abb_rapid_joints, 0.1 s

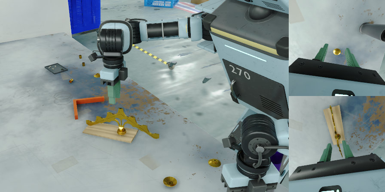R joints 111 42 -71 98 84 -104 106, 535 -227 913, 0 0 -100, -78 -62 0, 34. L joints 124 60 -98 108 90 -85 113, 493 317 858, -1 -1 -100, -91 42 0, 55. Torso joints 357. Base. Camera 975 624 1442, -48 -73 -48, -84 55 1
T_ROB_R: MoveAbsJ [110.6,41.8,-70.6,98.3,84.2,-103.6,105.9], vmax, fine, tool0;
T_ROB_R: g_MoveTo 33.9;
T_ROB_L: MoveAbsJ [124.0,59.9,-98.0,107.8,90.3,-84.8,113.3], vmax, fine, tool0;
T_ROB_L: g_MoveTo 54.6;
Set_torso [357.1];
Set_base [0.0,0.0,0.0];

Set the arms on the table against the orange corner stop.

T_ROB_L: MoveAbsJ [120.6,62.6,-98.7,104.0,87.7,-81.7,114.9], vmax, fine, tool0;
